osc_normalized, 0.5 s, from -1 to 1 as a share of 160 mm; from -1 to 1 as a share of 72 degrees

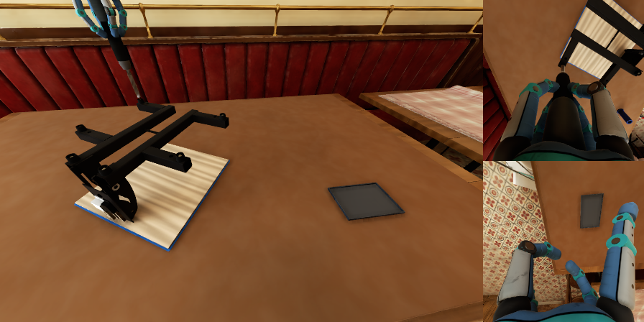R 349 -301 1069, 0 0 -100, 87 -50 0, 14, tips 0 -14 112, 92 0 112, 0 14 111, -90 0 114. L 586 435 1094, -2 -4 -100, -45 -89 4, 22, tips 0 17 122, 17 0 123, 0 -18 122, -17 0 123. Base. Head 12 42. Camera 158 18 1123, 73 16 -67, 21 -98 0

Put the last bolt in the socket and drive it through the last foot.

[0.000, 0.000, 0.000, 0.000, 0.000, 0.000, 0.77, 0.000, 0.000, 0.000, 0.000, 0.000, 0.000, 0.000, 0.000, 0.000, 0.000, 0.000, 0.000, 0.009, -0.007, -0.027, 0.000, 0.000, 0.000, 0.88, 0.000, 0.000, 0.000, 0.000, 0.000, 0.000, 0.000, 0.000, 0.000, 0.000, 0.000, 0.000, 0.000, 0.000, 0.000, 0.000, 0.000]
